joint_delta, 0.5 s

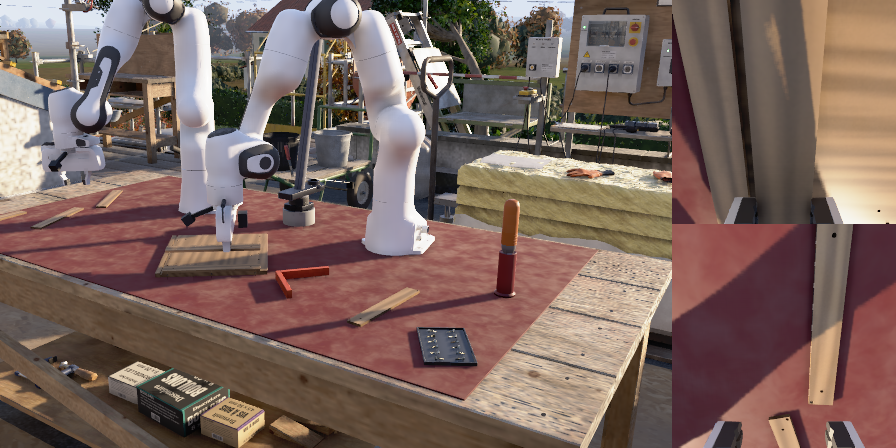R joints -48 0 5 158 4 26 -69, 336 -620 873, -2 7 -100, 36 -93 -7, 55. L joints 47 18 -8 145 8 18 -21, 425 89 820, -1 0 -100, -78 -62 0, 33. Camera 1625 1195 1341, -80 -52 -28, -55 84 1

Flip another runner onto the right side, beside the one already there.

R489519482495452449507500 L500500500500500500500467
